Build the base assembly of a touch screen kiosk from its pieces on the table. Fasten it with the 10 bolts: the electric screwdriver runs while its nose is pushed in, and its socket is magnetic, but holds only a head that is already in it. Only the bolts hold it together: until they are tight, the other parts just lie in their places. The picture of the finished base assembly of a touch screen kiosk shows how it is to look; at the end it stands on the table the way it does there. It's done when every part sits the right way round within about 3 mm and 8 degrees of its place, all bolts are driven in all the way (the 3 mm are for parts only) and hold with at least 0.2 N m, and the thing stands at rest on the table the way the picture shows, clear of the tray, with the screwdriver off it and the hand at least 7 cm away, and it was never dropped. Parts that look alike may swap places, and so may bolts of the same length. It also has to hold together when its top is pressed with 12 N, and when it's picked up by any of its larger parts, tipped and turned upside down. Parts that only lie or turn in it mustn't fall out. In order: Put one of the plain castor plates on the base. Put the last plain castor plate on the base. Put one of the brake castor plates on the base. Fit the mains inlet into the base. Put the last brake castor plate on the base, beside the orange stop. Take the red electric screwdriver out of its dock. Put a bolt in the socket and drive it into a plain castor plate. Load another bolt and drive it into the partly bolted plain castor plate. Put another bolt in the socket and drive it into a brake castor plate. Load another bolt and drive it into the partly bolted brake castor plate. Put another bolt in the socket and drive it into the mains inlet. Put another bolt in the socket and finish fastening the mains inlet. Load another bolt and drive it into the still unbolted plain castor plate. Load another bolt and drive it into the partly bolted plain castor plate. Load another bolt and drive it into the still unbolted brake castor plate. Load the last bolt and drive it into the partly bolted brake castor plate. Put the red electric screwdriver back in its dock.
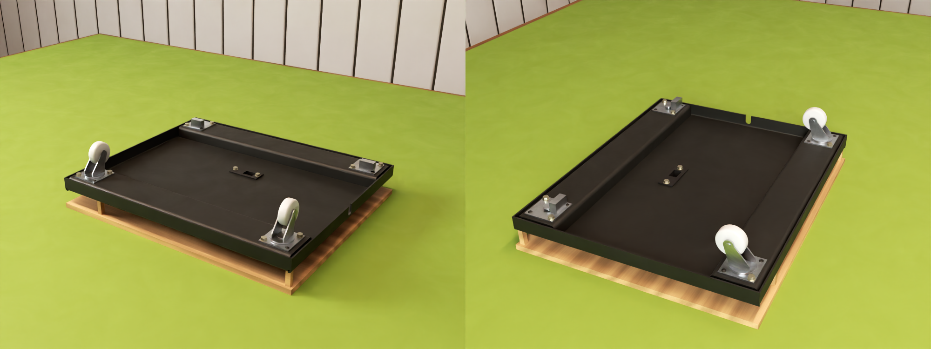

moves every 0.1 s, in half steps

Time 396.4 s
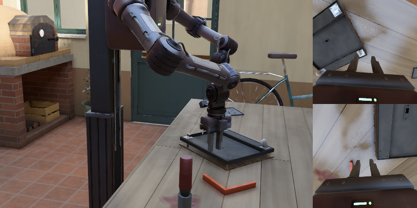C515 R556629569500600500585500553027e506536518 L574614666500600500501500600038e551526733

hold
hold
hold
hold
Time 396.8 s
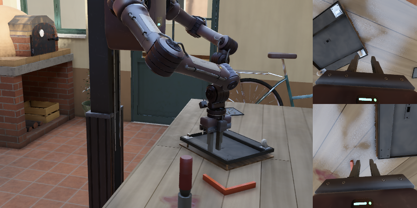C515 R556629567500600501585500552027e506536517 L573614665500600500502500600038e551526733

hold
hold
hold
hold
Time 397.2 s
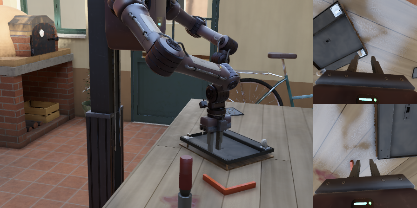C515 R556629568500600500585500552027e506536517 L573614666500600500502500600038e551526733

hold
hold
R496498498500502500497
R489498489500508500500
